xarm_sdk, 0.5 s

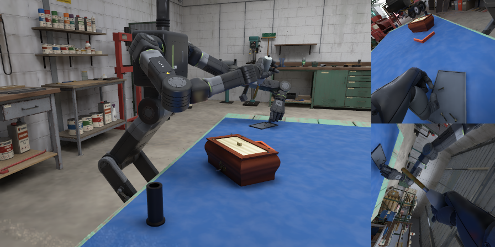R 519 21 324, 79 60 -11, -56 78 29, 0, tips 18 67 115, 20 78 126, 5 42 122, -12 59 120, -28 65 108. L 484 369 24, -26 1 -96, -7 100 3, 3, tips 17 -34 106, 18 -60 108, 7 -44 74, -10 -40 66, -21 -39 59. Base. Camera 593 -1248 401, -35 91 -24, 93 36 -1
right.set_servo_cartesian([518.9, 21.0, 323.8, 110.3, 72.1, 146.9])
right.set_gripper_position(0)
right.move_thumb(17.8, 66.6, 115.2)
right.move_index(20.5, 78.2, 125.6)
right.move_middle(4.5, 42.1, 121.6)
right.move_ring(-12.5, 59.4, 120.1)
right.move_little(-28.4, 64.9, 108.4)
left.set_servo_cartesian([484.4, 368.9, 24.0, 178.1, -15.2, -175.6])
left.set_gripper_position(28)
left.move_thumb(17.2, -33.8, 106.2)
left.move_index(18.0, -60.2, 108.1)
left.move_middle(6.7, -43.7, 73.9)
left.move_ring(-10.0, -40.2, 66.0)
left.move_little(-20.9, -39.4, 59.4)
base.move(0.0, 0.0, 0.0)

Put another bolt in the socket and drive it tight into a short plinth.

right.set_servo_cartesian([519.0, 20.9, 324.2, 111.3, 71.9, 147.8])
right.move_thumb(19.7, 84.7, 103.2)
right.move_index(20.2, 73.2, 125.6)
right.move_middle(5.4, 35.4, 118.1)
right.move_ring(-12.3, 59.8, 119.9)
right.move_little(-28.3, 64.8, 108.4)
left.set_servo_cartesian([474.8, 364.6, 17.1, 177.7, -14.7, -177.1])
left.set_gripper_position(26)
left.move_thumb(17.3, -33.8, 106.2)
left.move_index(17.5, -60.3, 108.1)
left.move_middle(6.6, -43.8, 73.6)
left.move_ring(-10.0, -40.2, 65.6)
left.move_little(-20.7, -39.4, 59.5)
